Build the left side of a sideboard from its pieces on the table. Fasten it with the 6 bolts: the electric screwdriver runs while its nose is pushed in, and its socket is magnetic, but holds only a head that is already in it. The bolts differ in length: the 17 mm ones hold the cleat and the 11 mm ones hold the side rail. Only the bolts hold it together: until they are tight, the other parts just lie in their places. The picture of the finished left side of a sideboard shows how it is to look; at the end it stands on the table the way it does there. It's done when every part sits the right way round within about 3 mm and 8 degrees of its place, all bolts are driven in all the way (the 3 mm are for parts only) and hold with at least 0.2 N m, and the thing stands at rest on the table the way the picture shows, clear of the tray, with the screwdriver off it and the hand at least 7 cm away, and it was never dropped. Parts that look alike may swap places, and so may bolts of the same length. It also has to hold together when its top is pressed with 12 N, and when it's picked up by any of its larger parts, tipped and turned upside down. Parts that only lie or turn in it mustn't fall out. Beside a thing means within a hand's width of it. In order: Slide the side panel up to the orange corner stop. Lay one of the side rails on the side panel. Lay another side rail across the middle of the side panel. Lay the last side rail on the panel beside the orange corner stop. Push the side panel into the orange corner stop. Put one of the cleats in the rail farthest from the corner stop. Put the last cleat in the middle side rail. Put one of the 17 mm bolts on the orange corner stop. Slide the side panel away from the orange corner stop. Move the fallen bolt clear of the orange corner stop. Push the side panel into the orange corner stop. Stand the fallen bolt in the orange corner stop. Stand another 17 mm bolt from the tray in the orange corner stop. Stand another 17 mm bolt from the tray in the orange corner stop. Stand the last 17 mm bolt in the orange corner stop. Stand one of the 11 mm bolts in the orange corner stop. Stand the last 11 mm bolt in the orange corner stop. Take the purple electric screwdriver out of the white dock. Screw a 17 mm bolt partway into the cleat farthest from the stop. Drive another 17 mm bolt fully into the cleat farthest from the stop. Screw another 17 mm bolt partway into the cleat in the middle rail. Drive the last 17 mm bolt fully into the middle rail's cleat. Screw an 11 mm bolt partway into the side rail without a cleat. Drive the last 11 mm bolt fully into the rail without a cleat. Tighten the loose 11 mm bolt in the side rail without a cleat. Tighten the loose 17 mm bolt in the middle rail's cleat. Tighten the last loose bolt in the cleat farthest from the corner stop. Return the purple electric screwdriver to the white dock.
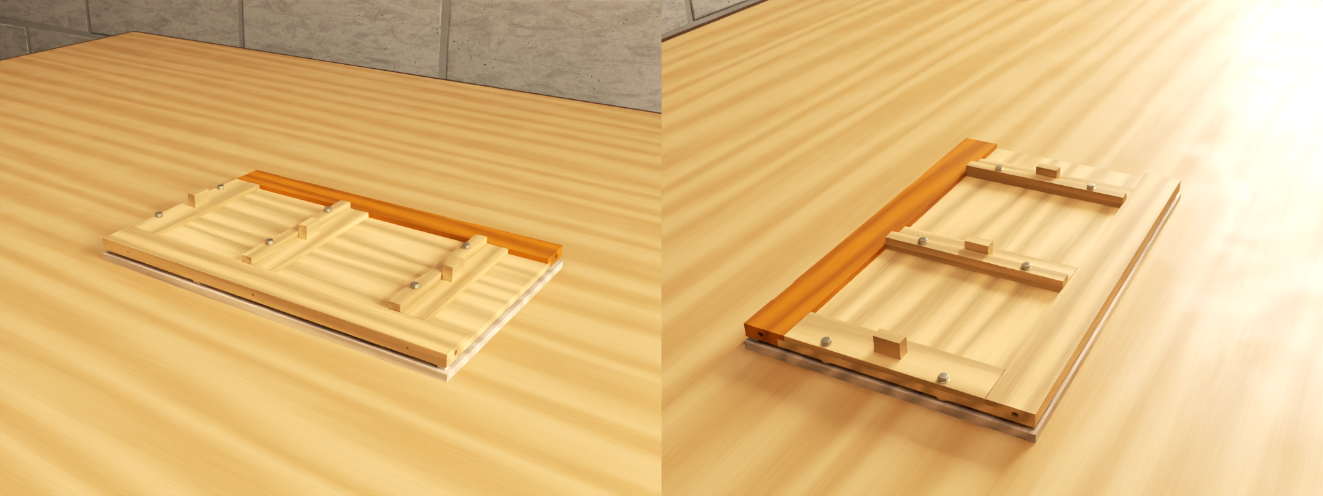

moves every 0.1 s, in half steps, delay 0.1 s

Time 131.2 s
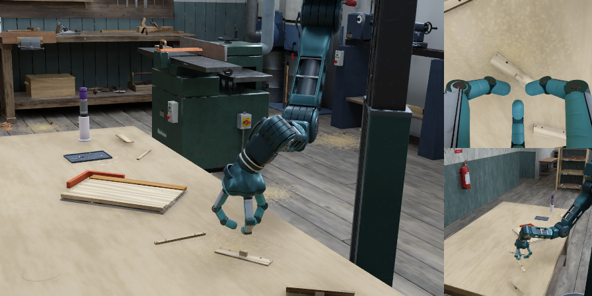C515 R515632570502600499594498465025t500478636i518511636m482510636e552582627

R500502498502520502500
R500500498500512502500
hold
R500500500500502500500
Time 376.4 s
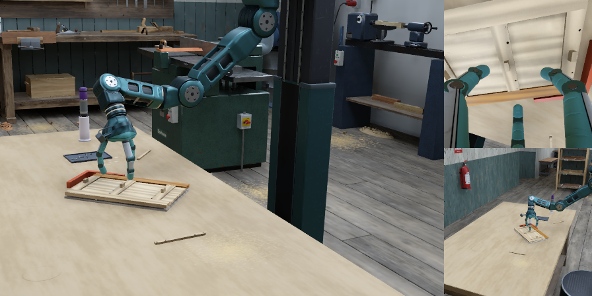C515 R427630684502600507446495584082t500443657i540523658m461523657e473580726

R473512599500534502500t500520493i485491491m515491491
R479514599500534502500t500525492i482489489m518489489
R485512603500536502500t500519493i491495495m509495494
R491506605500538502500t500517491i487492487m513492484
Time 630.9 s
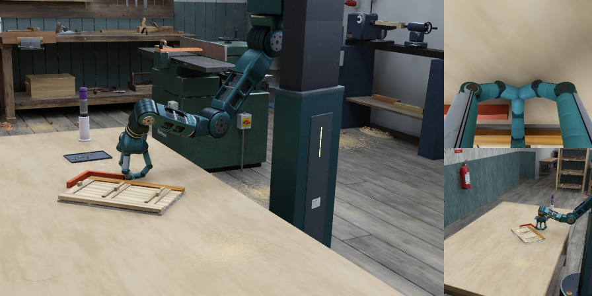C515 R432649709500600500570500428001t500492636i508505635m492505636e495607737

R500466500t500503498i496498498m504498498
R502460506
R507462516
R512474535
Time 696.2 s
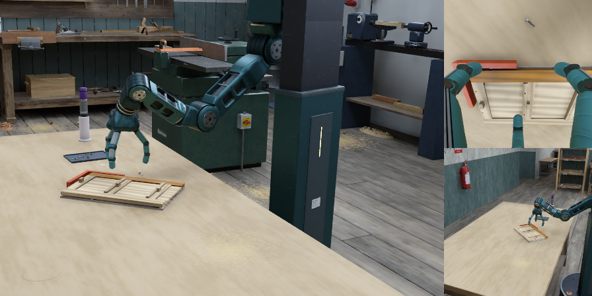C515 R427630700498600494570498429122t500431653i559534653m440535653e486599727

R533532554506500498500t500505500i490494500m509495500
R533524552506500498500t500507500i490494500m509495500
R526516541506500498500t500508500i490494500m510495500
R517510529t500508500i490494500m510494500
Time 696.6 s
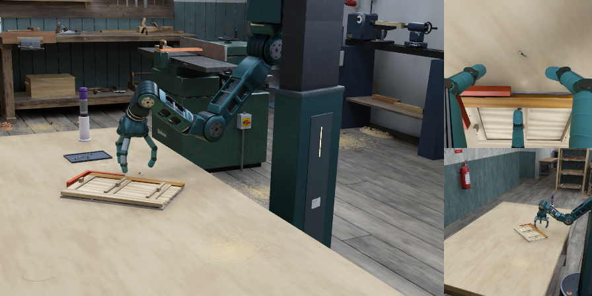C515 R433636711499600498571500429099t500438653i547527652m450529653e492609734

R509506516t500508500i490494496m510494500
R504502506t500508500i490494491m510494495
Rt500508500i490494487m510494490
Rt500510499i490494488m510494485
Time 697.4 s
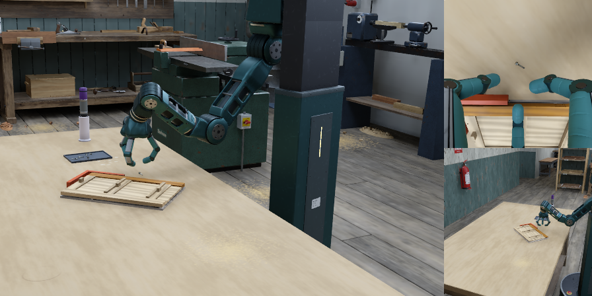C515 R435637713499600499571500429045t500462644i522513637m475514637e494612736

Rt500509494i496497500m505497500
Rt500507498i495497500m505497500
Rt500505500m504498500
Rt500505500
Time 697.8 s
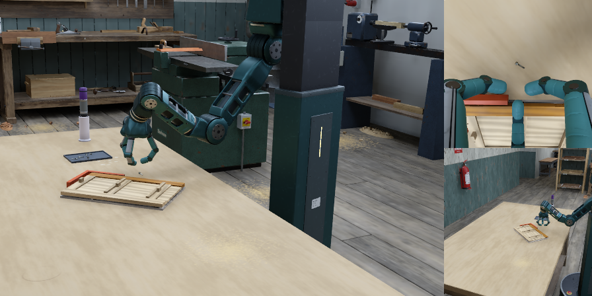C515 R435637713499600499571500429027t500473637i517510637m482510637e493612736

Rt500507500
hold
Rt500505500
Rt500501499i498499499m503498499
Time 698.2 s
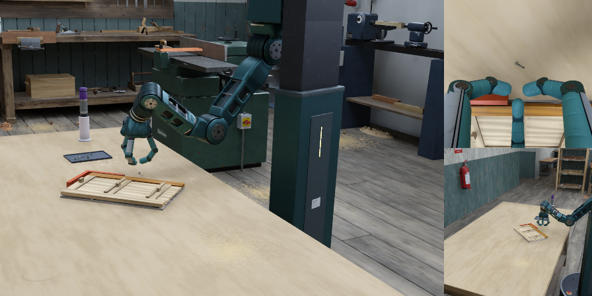C515 R435637713499600499571500429019t500481637i515509637m485509636e493612736

Rt500502498i495497497m505497497
Rt500501500i501500500m499500500
Rm498501501
hold
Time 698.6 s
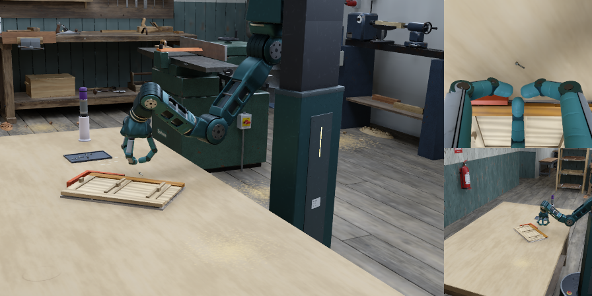C515 R435637713499600499571500429014t500483636i513507635m487507635e493612736

hold
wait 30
R500502502
R502512510502502500500
R505522520502506500500
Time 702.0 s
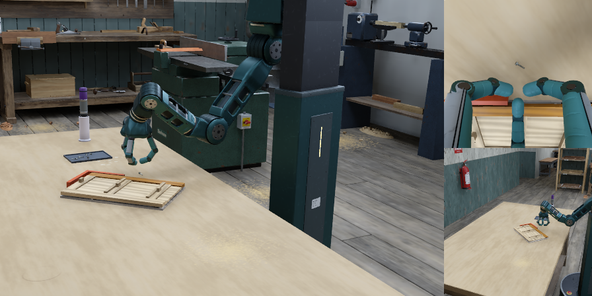C515 R435637714499600499571500429017t500483637i515509636m485508636e494612736

R507534530500510500500
R508542534500510500500
R505540526500508500500
R503532512
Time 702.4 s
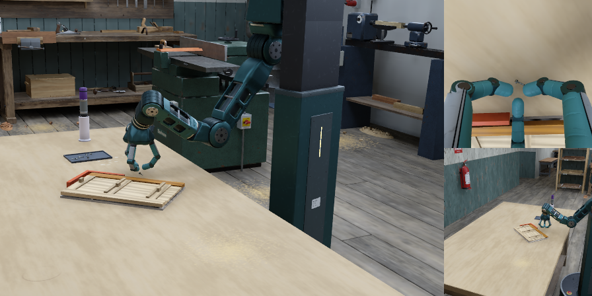C515 R436645720500600500566500425017t500483637i515509636m485508636e496616740

R502522504
R502514502t500504500i497498500m503498500
R500508500t500502499i498499499m502499499
Rt500503498i496497497m504497497
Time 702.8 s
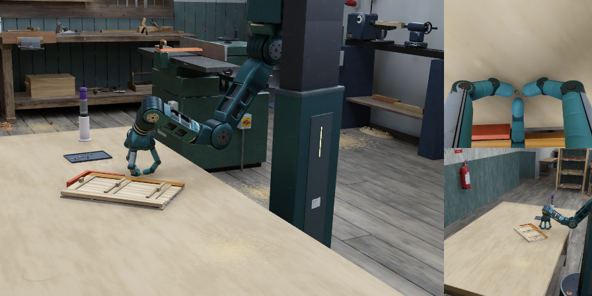C515 R437649721499600500565500424015t500485636i514508636m486508636e498617742

Rt500503498i495497497m505497497
hold
hold
Rt500502500
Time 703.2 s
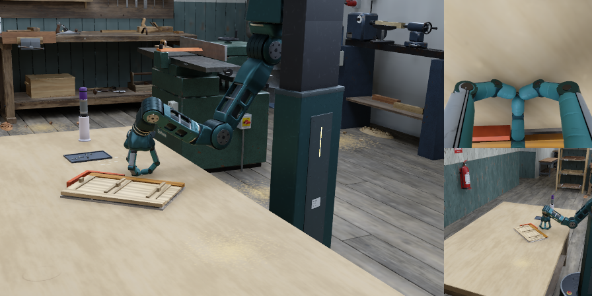C515 R437649721500600500565500424005t500488634i509505633m491505633e498618742

Ri499499500m501499500
hold
Rt500501500i498499500m502499500
Ri499499500m501499500
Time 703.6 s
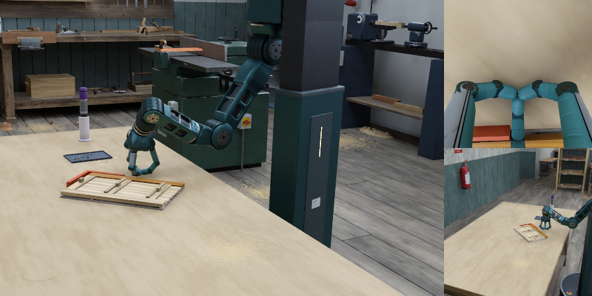C515 R437649721500600500565500424003t500489634i508505633m492505633e498618742

hold
hold
hold
Rt500501501
hold
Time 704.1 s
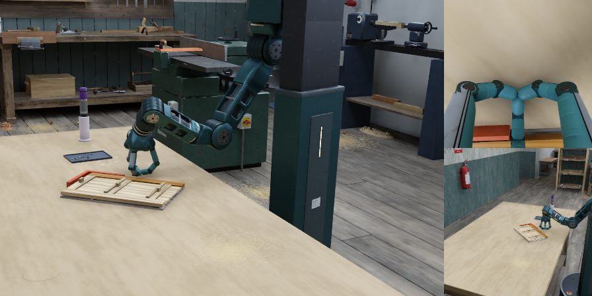C515 R437649721500600500565500424003t500489634i508505634m492505634e498618742

hold
Rt500501500i498499500m502499500
hold
hold
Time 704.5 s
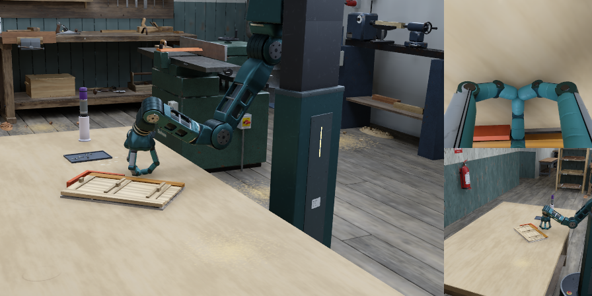C515 R437649721500600500565500424002t500490635i508505634m492504634e498618742

Rt500502500i498499499m502499499
hold
hold
hold
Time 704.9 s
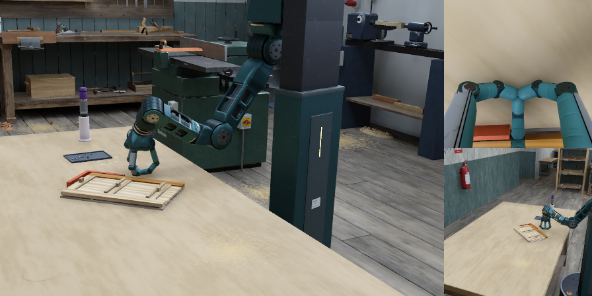C515 R437649721499600500565500424002t500490635i508505634m492504634e498617742

hold
hold
Ri497499498
hold
hold
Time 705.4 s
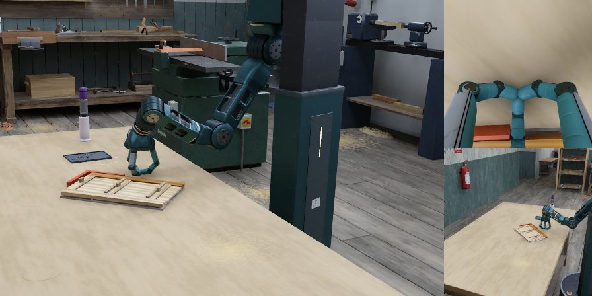C515 R437649721499600500565500424002t500491635i508505634m492504634e498617742

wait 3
Rm503499499
Rm503499499
Rm503499499
R500502500i497499498m503499498
R500500500i497499498m503500498
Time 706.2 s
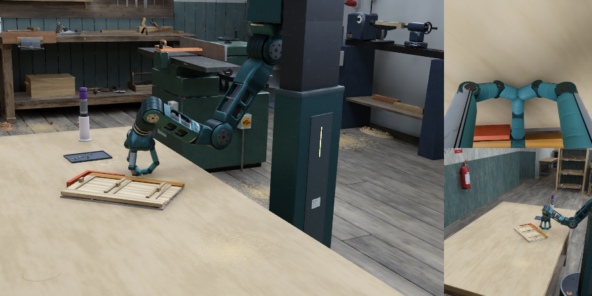C515 R437649721499600500565500424001t500491635i508505634m493504635e498617742

R500494500i497499498m503500498
R500488500i497499498m503499498
R496476498500498502500t500502499i496499498m503499498
R490466496500496502500i496499498m503499498
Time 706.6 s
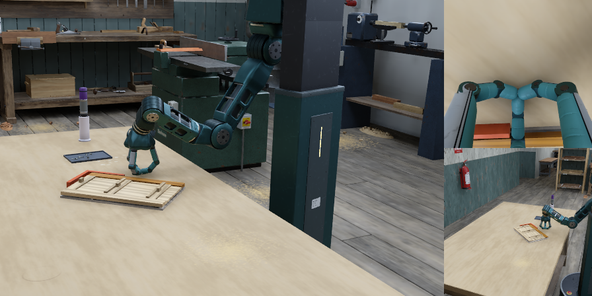C515 R437648721500600500565500424002t500490635i508505635m492504635e498617742

R478460491500490504500i496499498m504499498
R465460484502482508500i496499498m504499498
R451468474503474512500i496499498m504499498
R440478469503470514500i496499497m504499497
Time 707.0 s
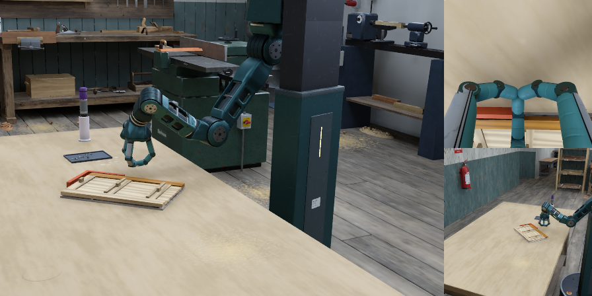C515 R432640719496600501571503429001t500491635i508505635m493504635e494614739

R434488465503468516500i496499497m504499497
R432492463503466518500i496499497m504499497
R434492459503466520500i496499497m504499497
R438488457503466520500i496499497m504499498
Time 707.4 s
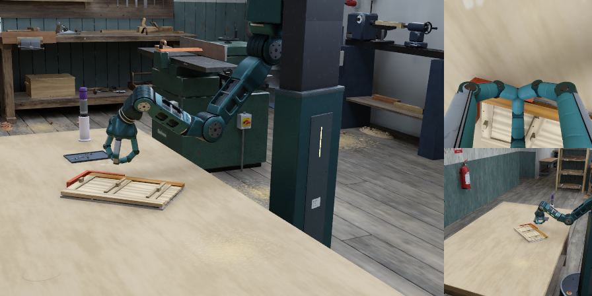C515 R419637712486599501584513447001t500491635i508505635m493504635e491610736

R446486461503470518500i496499497m504499498
R456486466501474516500i496499497m504499497
R469490476501482512500t500501499i496499497m504500497
R481494485500490508500i496499497m504500497
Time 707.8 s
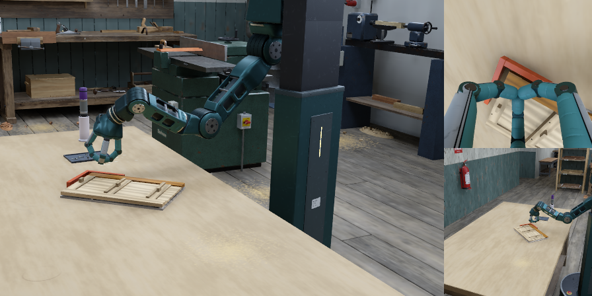C515 R407634703474597499591524467001t500491635i508505635m493504635e488606734

R492496494500494504500i496499497m504500498
R498498498498498502500i496499497m504500498
Ri496499497m504500498
Ri496499497m504500497
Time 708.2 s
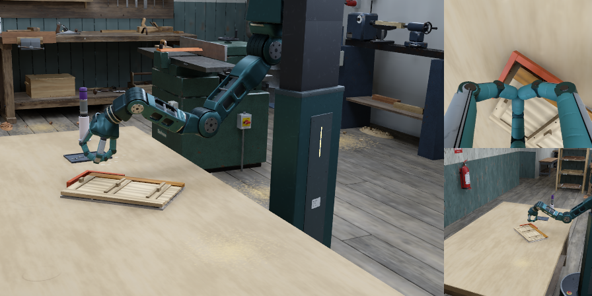C515 R404633701471596498592528472001t500490635i508505635m493504635e488606734

Ri496499497m504500497
Ri496499497m504500497
Ri496499497m504500498
Ri496499497m504500498
Ri496499497m504500498
Ri496499497m504500498
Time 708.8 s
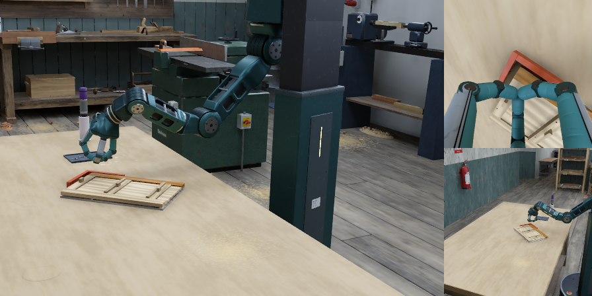C515 R404633701470595497592528472002t500490635i508505635m492504635e488606734

Ri496499497m504500498
Ri496499497m504500498
Ri496499497m504500498
Ri496499497m504500498
Ri496499497m504500498
Ri496499497m504500498
Ri496499497m504500498
Ri496499497m504500498
Ri496499497m504500498
Ri496499498m504500498
Ri496499498m504500498
Ri495499498m504500498
Ri495499497m504500498
Ri497499498m504500498
hold
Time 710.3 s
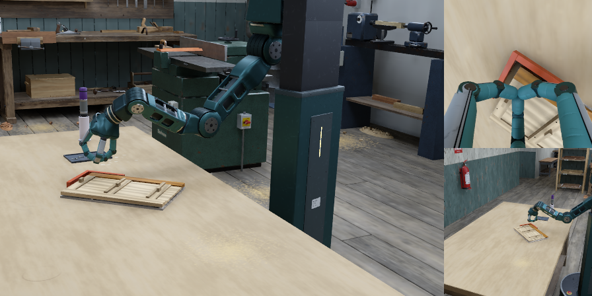C515 R404633701470595497592528472001t500490635i508505635m492504635e488606734

hold
hold
Rt500502499
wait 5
Rm502499498
hold
hold
Rt500503498i497498498m503498498
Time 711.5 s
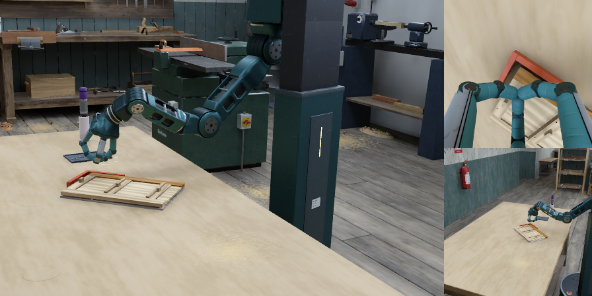C515 R404633701470595497592528472001t500491635i508505635m492504635e488606734

hold
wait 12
Rt500503498
Ri497499499m503499499
Rm503499499
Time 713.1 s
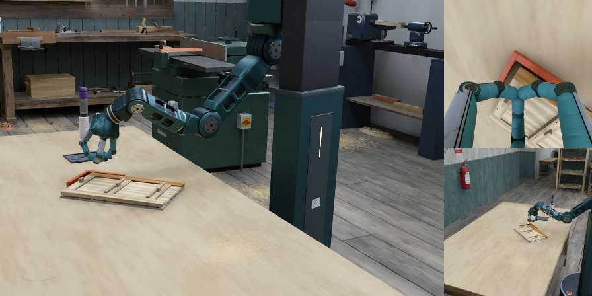C515 R404633701470595497592528472001t500491635i508505635m492504635e488606734

Rm503499498
Ri496499498m504498498
Rm504498497
Ri496499497m504498497
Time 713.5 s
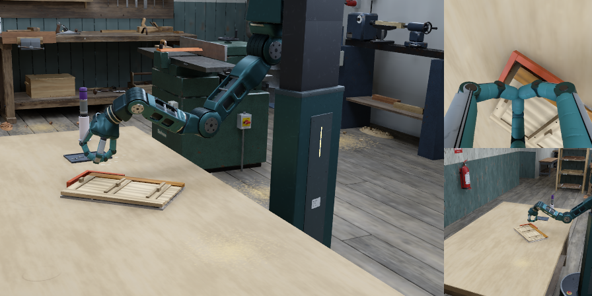C515 R404633701470595497592528472001t500492634i508505636m492504636e488606734

Ri496499497m504499497
Ri496499497
Ri496499497m504499497
Ri496499497m504499497
Ri496499497m504499497
Ri496499497m504499497
Ri496499497m504499497
Ri496499497m504499497
Ri496499497m504499497
Rt500502499i496499497m504499497
Ri496499497m504499497
Ri496499497m504499497
Ri496499497m504499497
Ri496499497m504499497
Ri496499497m505499497
R500502502i496499497m505499497
R498510510i496499497m505499497
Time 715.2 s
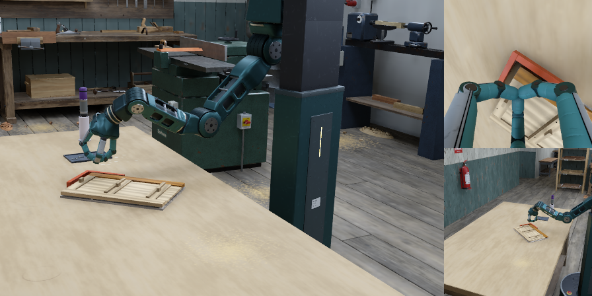C515 R404633701470595497592528472001t500492635i508505636m492504636e488606734

R495518518i496499497m505499497
R493528526i496499497m505499497
R493534528i496499497m505499497
R495534522i496499497m505499497
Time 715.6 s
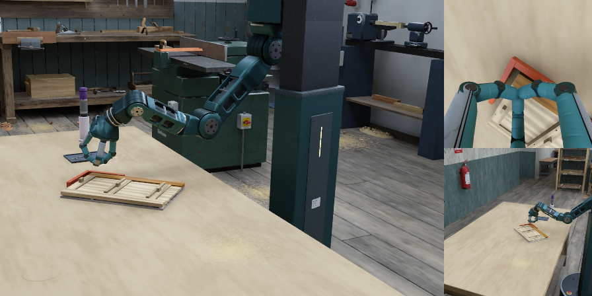C515 R403637704470595497592528472001t500492635i508505636m492504636e488608736

R498526510i495499497m505499497
R500516502i495499497m505499497
R500510500i495499497m505499497
Ri495499497m505499496
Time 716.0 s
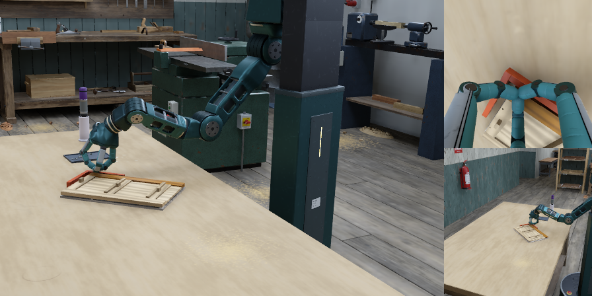C515 R403642707471596497592528472001t500492635i508505636m492504636e489610739

Ri495499497m505499496
Ri495499497m505499496
Ri495500497m505499497
Ri495500497m505499496
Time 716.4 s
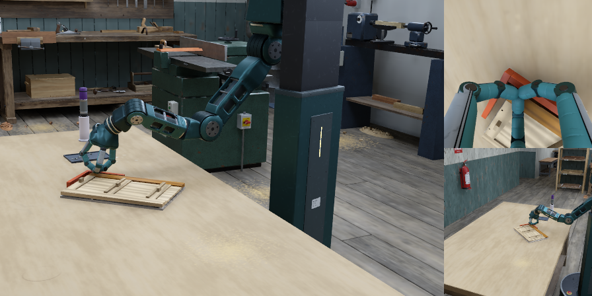C515 R403643707470595497592528472001t500492635i508505636m492504636e489610739

Ri495500497m505499496
Ri495500497m505499496
Rt500501499i496500497m505499497
Rt500501500i498500499m502500499
Rt500499500i501500500m499500500
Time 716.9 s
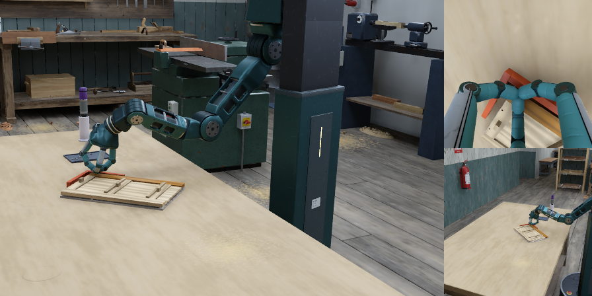C515 R403643707470595497592528472001t500491635i508505636m492504636e489610739

hold
Rt500498500i502501500m498501500
Rt500496500i504502500m496502500
Rt500496501m496502500
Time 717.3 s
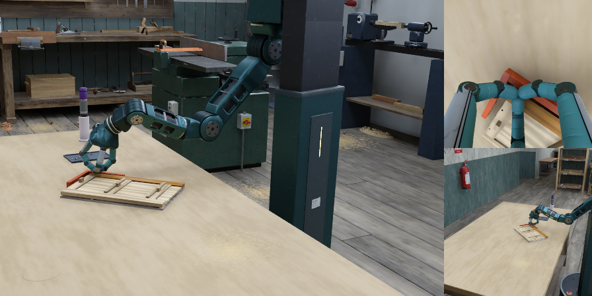C515 R403643707470595497592528472003t500490635i509505636m492505636e489610739

Rt500496502i503502501m497502501
Rt500498501
hold
R500500500
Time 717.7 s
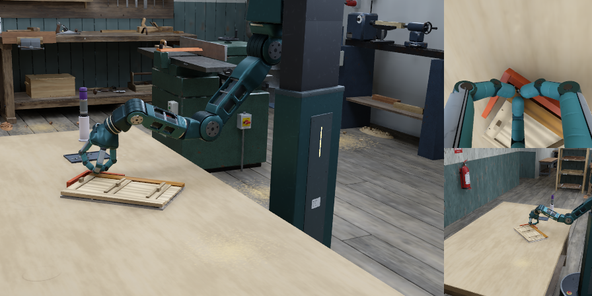C515 R402643707470595497592528472011t500486636i512507636m488507636e489610739

R500494498
R502486496t500499500i502501501m499501500
R503474488t500498500i502501500m498501500
R507462478t500499500m499501500
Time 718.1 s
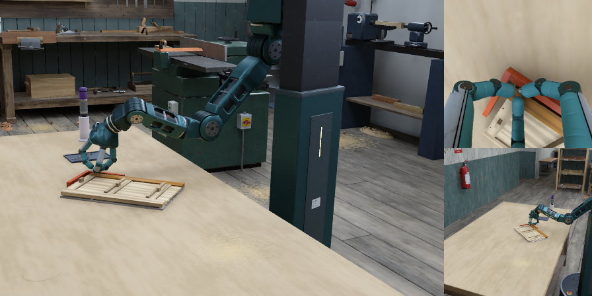C515 R403641707470595497592528472012t500485636i513507636m488507637e489610738

R507460472t500498501i502501500m498501500
R505468476
R503482486
hold
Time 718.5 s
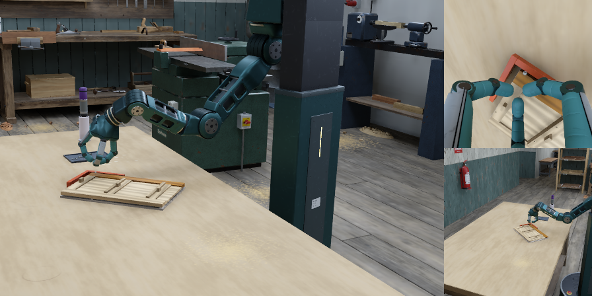C515 R404634702470595497592528472017t500483637i515508637m486508637e488606735

R500498500
hold
hold
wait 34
R496500508502500498500
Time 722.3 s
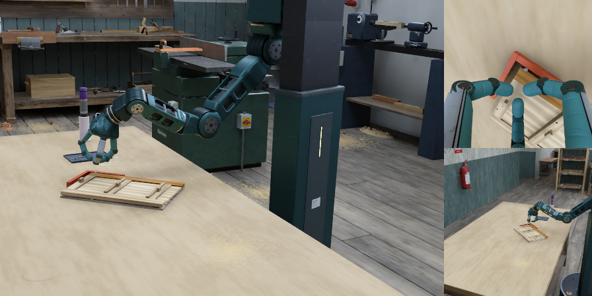C515 R404633701470595497592528472018t500483637i515509637m485509637e488606734

R491500520502500496500
R482502541502498494500
R475504559504498490500
R468504580503498486500
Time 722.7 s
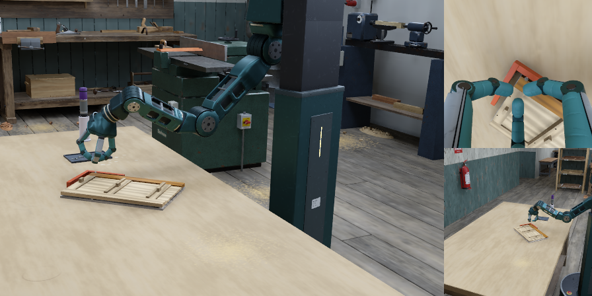C515 R401634707474596499593525473018t500483637i515509637m485509637e486605736

R465504594503498484500
R467504600503498484500
R471506602503498486500
R475504603501496486500
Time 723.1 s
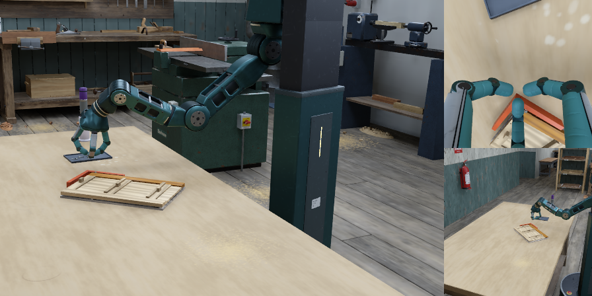C515 R395635727485599501596515475018t500483637i515509637m485509637e479603744

R479502605501496488500
R481502605499496488500
R483502605500496490500
R487500597500496492500
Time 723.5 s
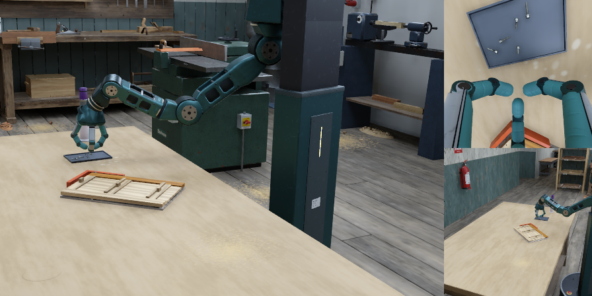C515 R391636749494600501597506478018t500483637i515509637m485509637e473600755

R492502582500496492500
R495500560498496494500
R496500540
R499500520
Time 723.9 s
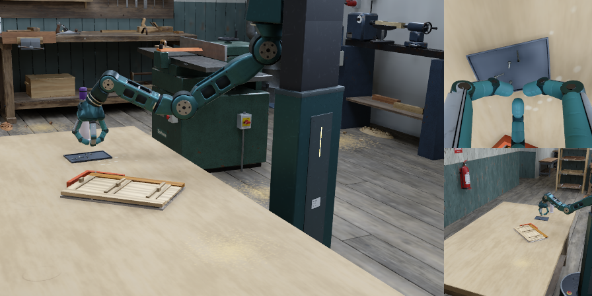C515 R389636764499600500598501480018t500483637i515509637m485509637e470598765

hold
hold
R500500500
hold
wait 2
